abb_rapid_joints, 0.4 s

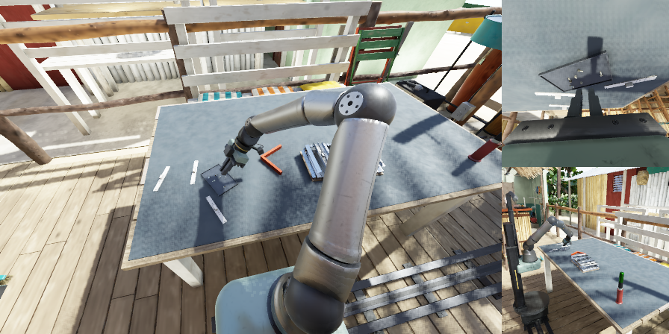R joints 36 42 50 106 9 48 -100, 514 141 62, -12 60 -79, -98 -18 1, 11. Torso joints 379. Base. Camera 9 134 629, 66 -14 -74, -20 -98 0
MoveAbsJ [36.4,41.6,50.4,106.2,8.9,48.0,-100.2], vmax, fine, tool0;
g_MoveTo 10.9;
Set_torso [379.5];
Set_base [0.0,0.0,0.0];

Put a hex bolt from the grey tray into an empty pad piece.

MoveAbsJ [37.1,52.8,53.9,105.5,12.8,44.0,-105.7], vmax, fine, tool0;
